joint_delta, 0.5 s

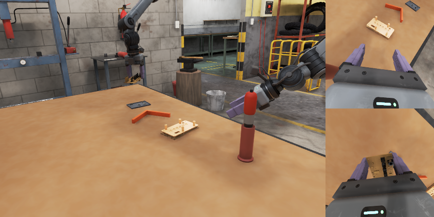R joints 31 74 -70 96 -58 -19 61, 299 -482 144, -7 -5 -100, -68 73 1, 68. L joints 9 62 -94 104 27 3 -149, 222 176 115, 49 -66 -57, -80 -60 0, 80. Torso joints 616. Base. Camera 819 714 400, -47 -82 -33, -86 51 -4

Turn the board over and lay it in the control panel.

R510490537628463558878490 L500501502502499500509500 B500500500
